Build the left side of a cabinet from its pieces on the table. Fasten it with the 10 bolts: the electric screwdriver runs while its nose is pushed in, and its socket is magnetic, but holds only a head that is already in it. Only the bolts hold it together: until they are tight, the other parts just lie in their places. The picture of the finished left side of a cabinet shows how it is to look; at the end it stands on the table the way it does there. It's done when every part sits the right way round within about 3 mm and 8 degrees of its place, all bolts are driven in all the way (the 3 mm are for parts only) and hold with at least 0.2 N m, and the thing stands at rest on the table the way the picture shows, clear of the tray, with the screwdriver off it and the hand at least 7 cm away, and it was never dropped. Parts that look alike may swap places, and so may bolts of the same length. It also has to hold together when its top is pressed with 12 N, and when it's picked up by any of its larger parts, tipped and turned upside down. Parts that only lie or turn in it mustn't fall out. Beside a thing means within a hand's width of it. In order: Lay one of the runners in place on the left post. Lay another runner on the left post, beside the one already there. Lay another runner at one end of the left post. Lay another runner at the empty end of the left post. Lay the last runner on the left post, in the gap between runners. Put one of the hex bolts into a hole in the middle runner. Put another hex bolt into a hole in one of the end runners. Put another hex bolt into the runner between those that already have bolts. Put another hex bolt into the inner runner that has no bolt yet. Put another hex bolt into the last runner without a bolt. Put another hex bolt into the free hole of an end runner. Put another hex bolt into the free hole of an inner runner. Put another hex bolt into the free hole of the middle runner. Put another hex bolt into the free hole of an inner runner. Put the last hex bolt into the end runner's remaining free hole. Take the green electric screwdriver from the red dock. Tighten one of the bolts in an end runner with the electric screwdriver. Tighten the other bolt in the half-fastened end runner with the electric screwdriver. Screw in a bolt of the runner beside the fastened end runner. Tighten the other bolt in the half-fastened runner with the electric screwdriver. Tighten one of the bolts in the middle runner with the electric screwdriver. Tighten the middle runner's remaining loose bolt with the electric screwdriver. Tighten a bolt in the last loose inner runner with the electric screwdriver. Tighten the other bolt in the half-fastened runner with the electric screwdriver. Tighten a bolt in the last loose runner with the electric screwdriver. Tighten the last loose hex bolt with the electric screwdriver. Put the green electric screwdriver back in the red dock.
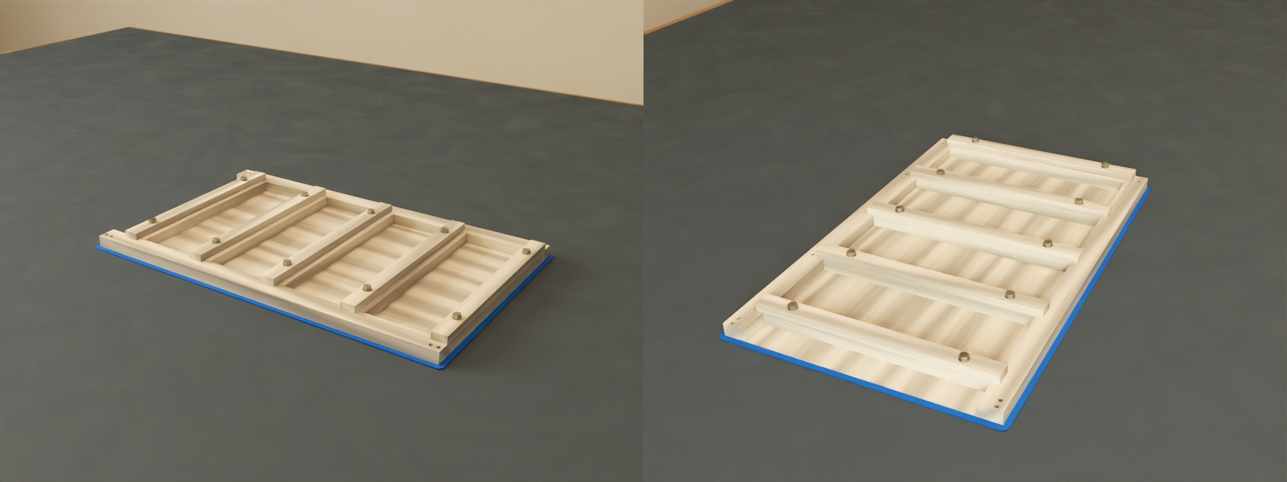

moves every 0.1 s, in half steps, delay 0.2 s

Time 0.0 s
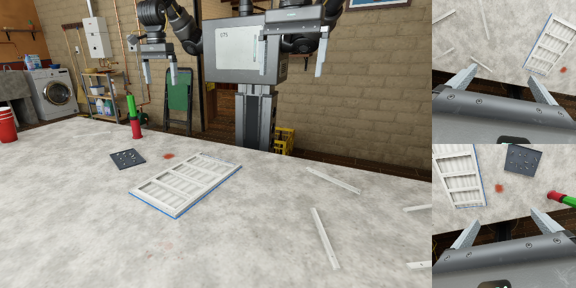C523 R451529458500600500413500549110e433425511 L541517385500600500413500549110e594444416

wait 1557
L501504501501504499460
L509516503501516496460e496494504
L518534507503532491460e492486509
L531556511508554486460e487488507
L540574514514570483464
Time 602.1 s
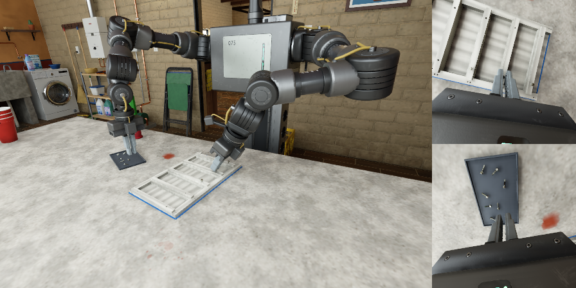C523 R420588440500600500573500568007e412487493 L496590411458586528556501583006e585517385

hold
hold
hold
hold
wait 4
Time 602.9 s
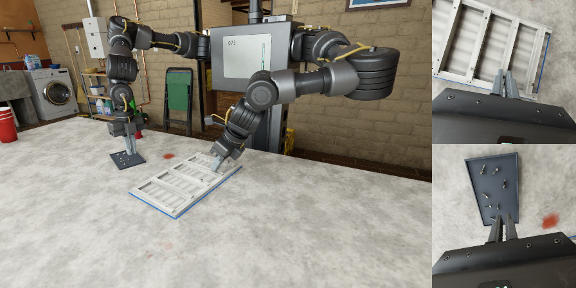C523 R420588440500600500573500568007e412487493 L496590411458586528556501583006e585517385

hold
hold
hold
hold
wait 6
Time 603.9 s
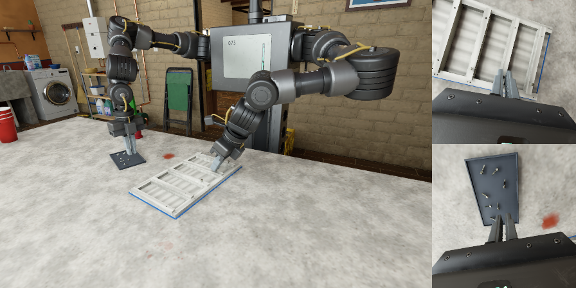C523 R420588440500600500573500568007e412487493 L496590411458586528556501583006e585517385

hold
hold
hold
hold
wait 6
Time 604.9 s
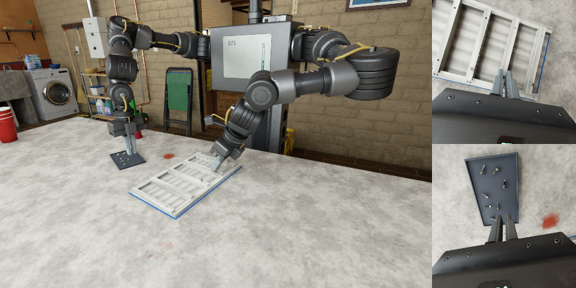C523 R420588440500600500573500568007e412487493 L496590411458586528556501583006e585517385

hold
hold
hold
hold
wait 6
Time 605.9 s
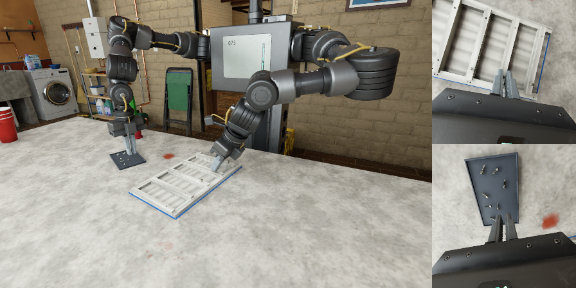C523 R420588440500600500573500568007e412487493 L496590411458586528556501583006e585517385

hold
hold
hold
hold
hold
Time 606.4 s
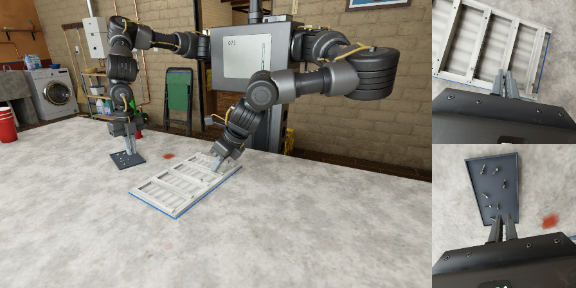C523 R420588440500600500573500568007e412487493 L496590411458586528556501583006e585517385

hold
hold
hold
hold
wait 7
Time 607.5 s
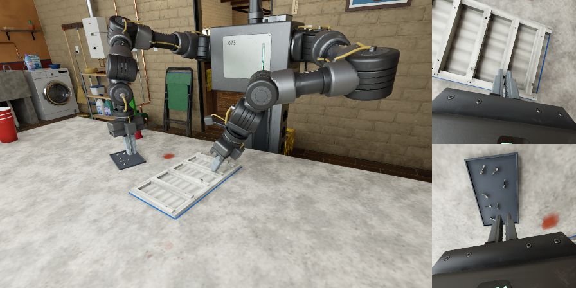C523 R420588440500600500573500568007e412487493 L496590411458586528556501583006e585517385

hold
hold
hold
hold
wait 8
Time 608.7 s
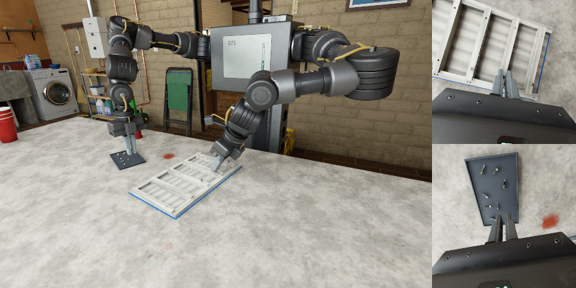C523 R420588440500600500573500568007e412487493 L496590411458586528556501583006e585517385

hold
hold
hold
hold
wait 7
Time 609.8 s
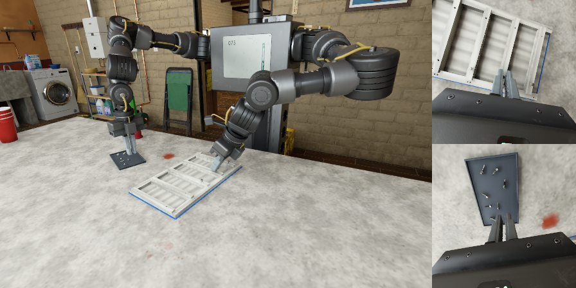C523 R420588440500600500573500568007e412487493 L496590411458586528556501583006e585517385

hold
hold
hold
hold
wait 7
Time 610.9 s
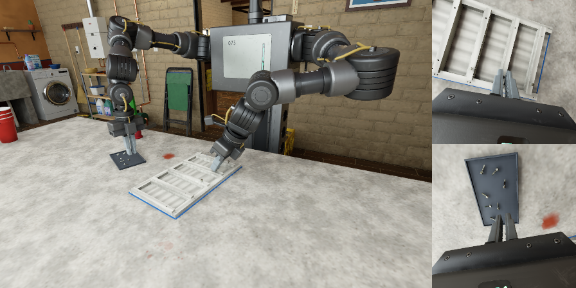C523 R420588440500600500573500568007e412487493 L496590411458586528556501583006e585517385

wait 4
L500502500
L500506500
L500508500500500500514
L500506500500500500505
hold
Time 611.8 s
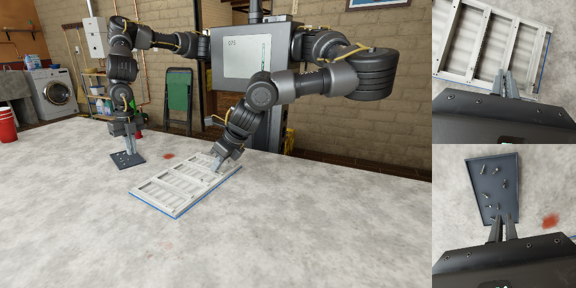C523 R420588440500600500573500568007e412487493 L496590411458586528556501583006e585517385

hold
R499500501
R492502506500504500500
R483502511500508500500 L500496500
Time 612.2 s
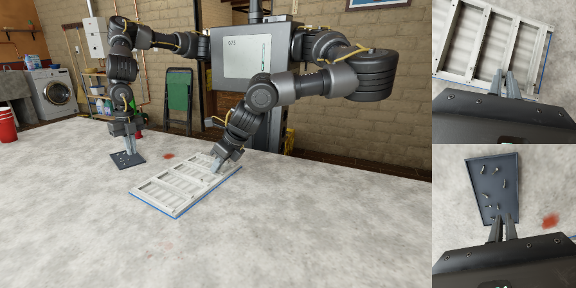C523 R420588440500600500573500568007e412487493 L496591411458586528556501583011e585518385

R472500517500512500500 L500488500
R470500519500512500500 L504476499
R475500514500510500500 L513462496501500501500e518472496
R485500510e489508511 L525448491503500506500
